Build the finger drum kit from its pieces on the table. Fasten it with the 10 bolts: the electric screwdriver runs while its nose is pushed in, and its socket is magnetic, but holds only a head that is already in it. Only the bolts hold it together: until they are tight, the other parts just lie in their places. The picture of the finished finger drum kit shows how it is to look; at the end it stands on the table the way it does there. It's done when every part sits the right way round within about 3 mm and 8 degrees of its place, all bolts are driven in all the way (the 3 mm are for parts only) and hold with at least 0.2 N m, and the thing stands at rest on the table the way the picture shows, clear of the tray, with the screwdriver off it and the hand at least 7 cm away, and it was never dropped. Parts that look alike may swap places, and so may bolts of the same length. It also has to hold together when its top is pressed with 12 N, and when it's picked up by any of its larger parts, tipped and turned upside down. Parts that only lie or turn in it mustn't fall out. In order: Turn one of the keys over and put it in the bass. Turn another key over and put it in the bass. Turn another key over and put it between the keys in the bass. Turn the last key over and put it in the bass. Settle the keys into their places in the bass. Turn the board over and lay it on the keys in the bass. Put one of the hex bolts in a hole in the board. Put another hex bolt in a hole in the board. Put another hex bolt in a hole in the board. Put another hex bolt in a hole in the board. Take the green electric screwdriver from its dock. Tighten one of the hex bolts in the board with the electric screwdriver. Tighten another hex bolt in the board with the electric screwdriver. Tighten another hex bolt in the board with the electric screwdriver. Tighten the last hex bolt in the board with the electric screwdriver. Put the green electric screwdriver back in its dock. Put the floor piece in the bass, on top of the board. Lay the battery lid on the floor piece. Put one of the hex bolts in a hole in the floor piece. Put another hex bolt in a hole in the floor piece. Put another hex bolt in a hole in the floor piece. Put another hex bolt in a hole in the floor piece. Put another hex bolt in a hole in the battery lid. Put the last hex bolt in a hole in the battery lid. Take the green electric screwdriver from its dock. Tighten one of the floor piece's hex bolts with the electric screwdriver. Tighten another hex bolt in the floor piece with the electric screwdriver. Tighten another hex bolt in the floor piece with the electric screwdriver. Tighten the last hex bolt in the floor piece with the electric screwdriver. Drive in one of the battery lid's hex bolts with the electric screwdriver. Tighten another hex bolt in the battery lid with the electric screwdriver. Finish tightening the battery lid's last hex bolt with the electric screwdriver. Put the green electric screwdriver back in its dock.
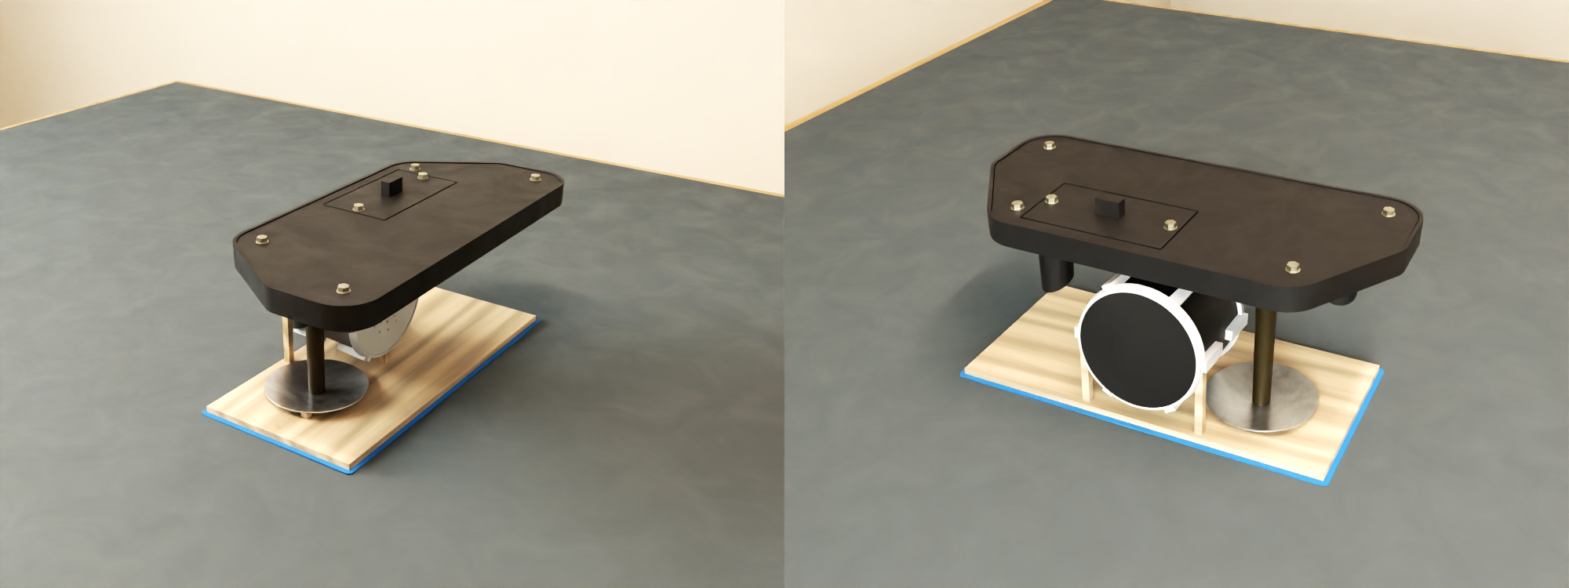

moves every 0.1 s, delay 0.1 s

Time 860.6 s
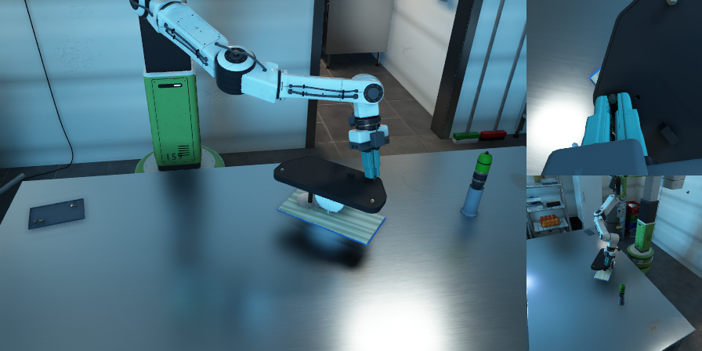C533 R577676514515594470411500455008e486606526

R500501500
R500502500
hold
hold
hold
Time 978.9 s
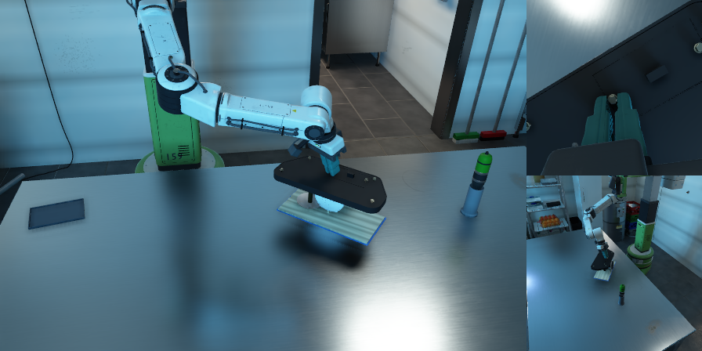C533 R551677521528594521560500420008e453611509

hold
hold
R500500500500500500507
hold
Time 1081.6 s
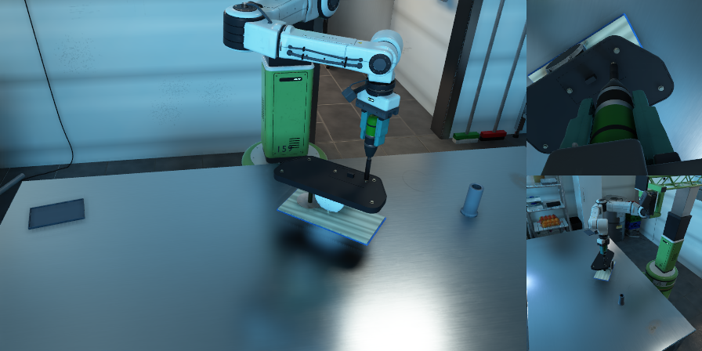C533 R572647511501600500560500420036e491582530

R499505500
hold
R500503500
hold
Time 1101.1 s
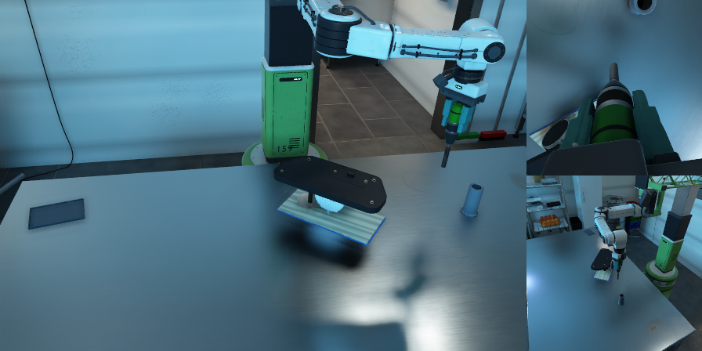C533 R635646522499600501560501420036e550581515

R548513499
R542513499
R534512499
R522510499
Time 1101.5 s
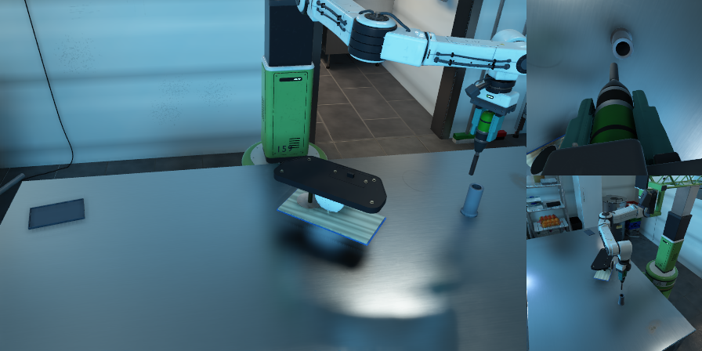C533 R650651522499600501560501420036e569584519

R511510499
R503508499
hold
hold
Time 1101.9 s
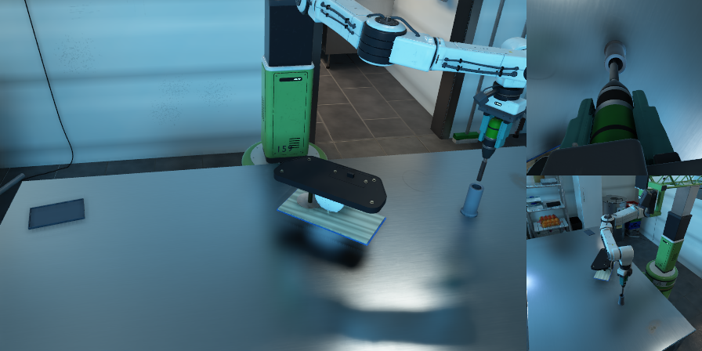C533 R653654521499600500560501420036e571586520

hold
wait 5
R500501500
R499506498
R498513497
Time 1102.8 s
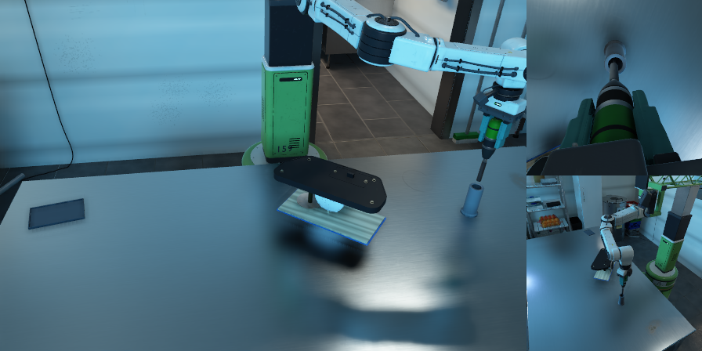C533 R653655521499600500560501420036e571587520

R498518497
R499522499
R500524501
R500524501
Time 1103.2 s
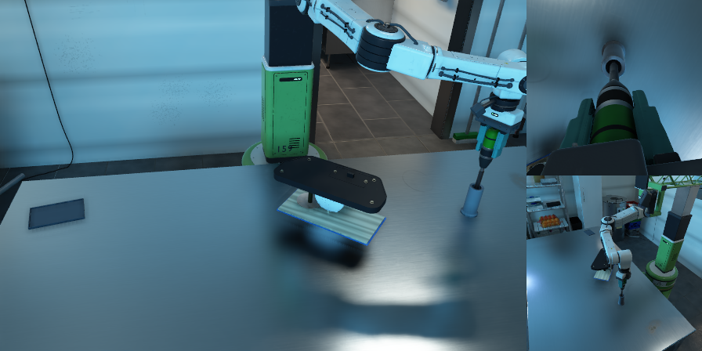C533 R653664520499600500560501420036e571592521

R500525500
R500523500
R500519500
R500515500
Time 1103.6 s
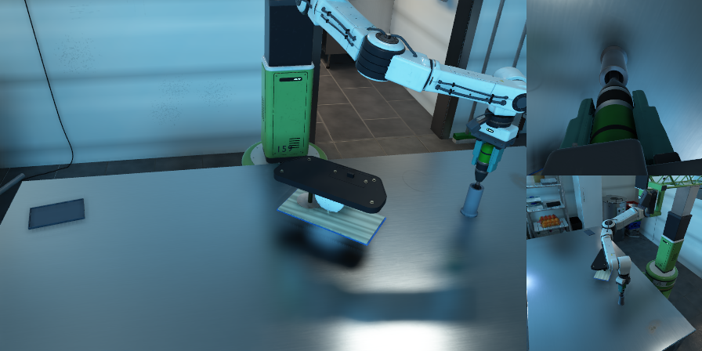C533 R653674520499600501560501420036e572597522

R500511500
R500508501
R499505500
R500504500
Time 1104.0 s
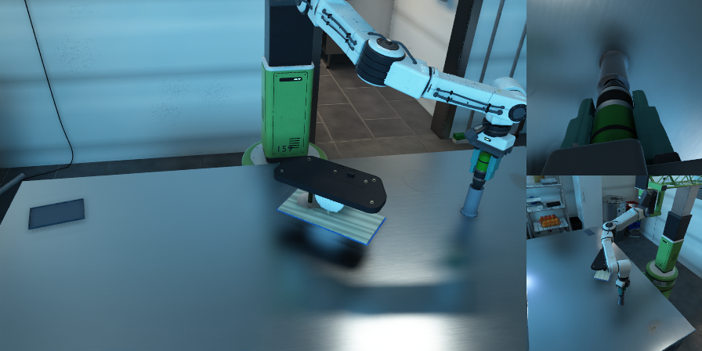C533 R653679520499600500560501420036e573600523

hold
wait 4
R500501500500500500520
hold
hold
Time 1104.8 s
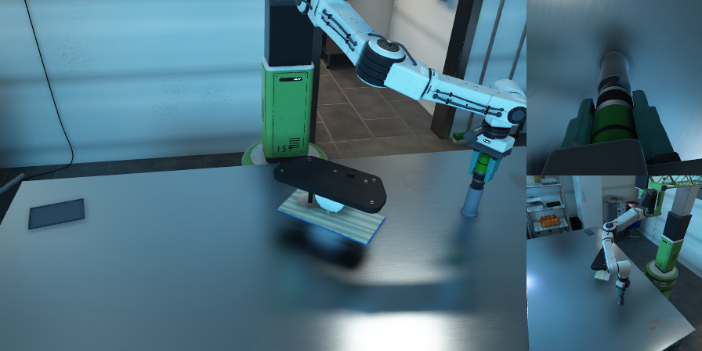C533 R653680520499600501560501420036e573600523

hold
hold
hold
hold
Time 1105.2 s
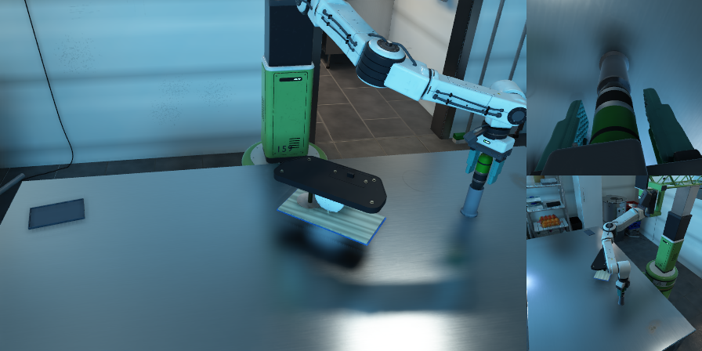C533 R653680520499600501560501420056e573600523

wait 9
R500498500
R500492500
R499483500
R499475500
R500467500
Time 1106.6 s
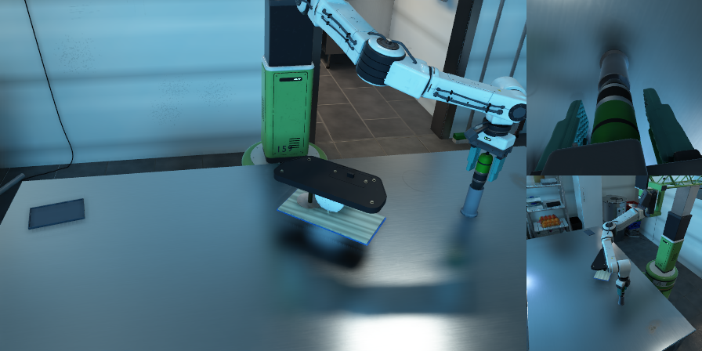C533 R652674520499600501560501420056e572597522

R500458500
R500451499
R500450499e496477496
R500453500
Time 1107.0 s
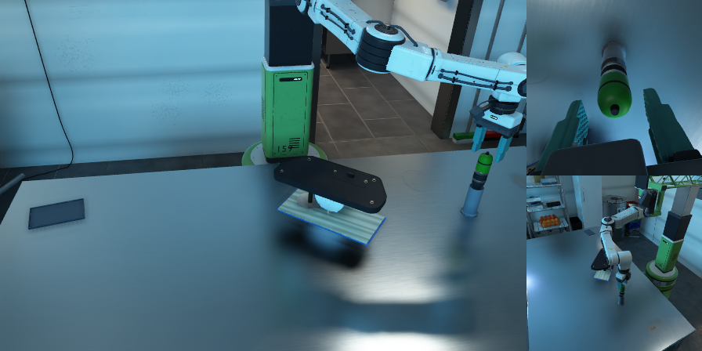C533 R653655520499600500560501420056e571587520

R499460501
R499468500
R499478501
R499486501
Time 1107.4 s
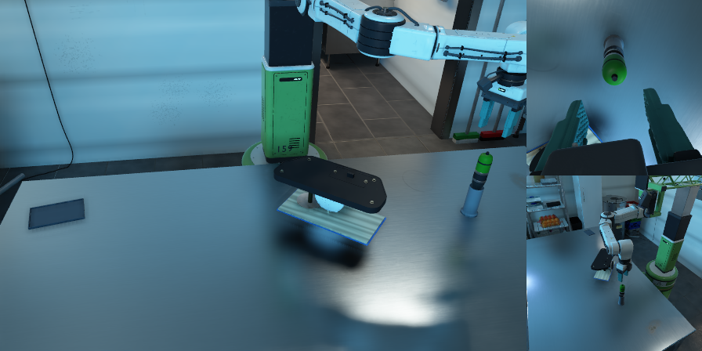C533 R652642520499600501560501420056e570579519

R500494501
hold
hold
hold
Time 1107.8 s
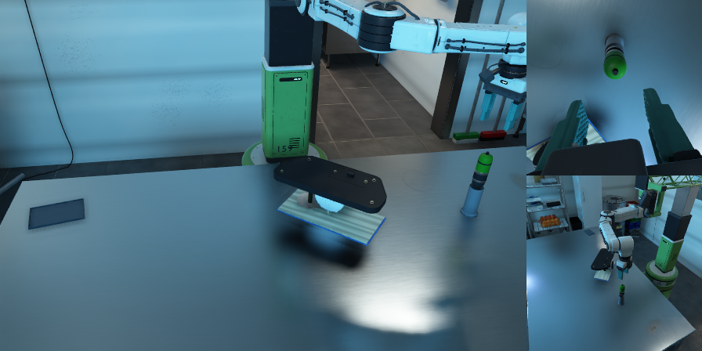C533 R652639520499600501560501420056e570579519

hold
hold
hold
hold
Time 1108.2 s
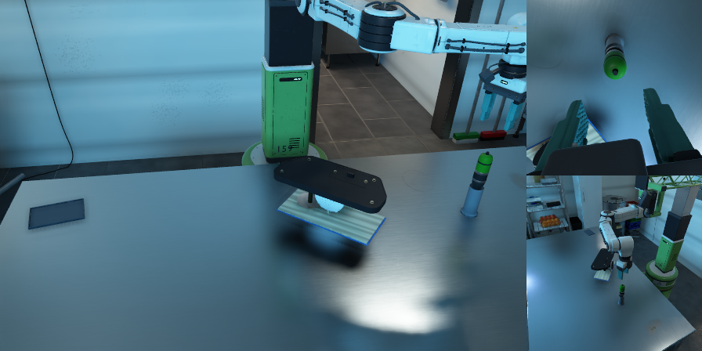C533 R652639520499600501560501420056e570579519

hold
hold
hold
hold
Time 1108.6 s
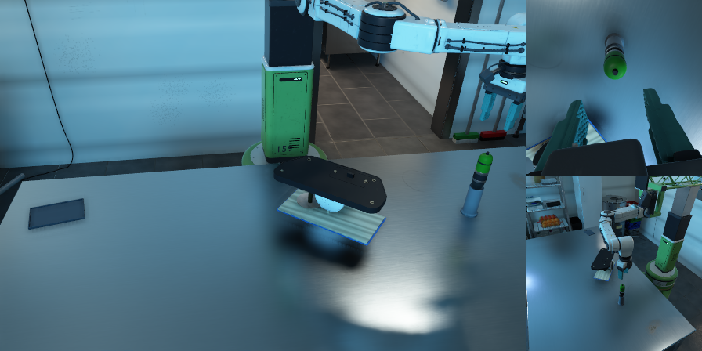C533 R652639520499600501560501420056e570579519

done
